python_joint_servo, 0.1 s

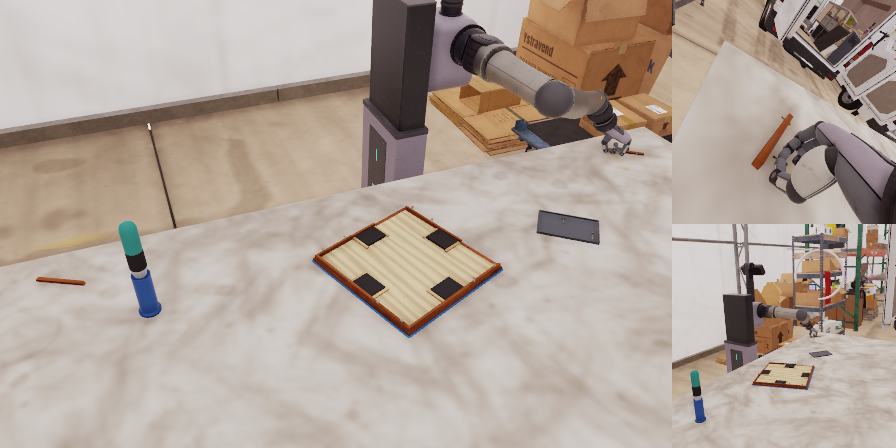R joints 80 90 78 118 -140 -54 87, 448 -356 0, 7 11 -99, 81 -59 -1, 0, tips 15 34 90, 16 45 91, 5 37 57, -8 35 51. Torso joints 676. Base. Camera -857 -1492 914, 27 74 -61, 94 -35 0
arm.servo_j([1.391, 1.563, 1.357, 2.051, -2.440, -0.951, 1.522])
arm.gripper.move(0.000)
arm.move_thumb(0.015, 0.034, 0.090)
arm.move_index(0.016, 0.045, 0.091)
arm.move_middle(0.005, 0.037, 0.057)
arm.move_ring(-0.008, 0.035, 0.051)
torso.move(0.676)
base.move(0.000, 0.000, 0.000)

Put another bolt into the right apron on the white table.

arm.servo_j([1.390, 1.547, 1.355, 2.041, -2.444, -0.952, 1.532])
arm.move_thumb(0.015, 0.036, 0.089)
arm.move_index(0.016, 0.043, 0.090)
arm.move_ring(-0.008, 0.035, 0.050)
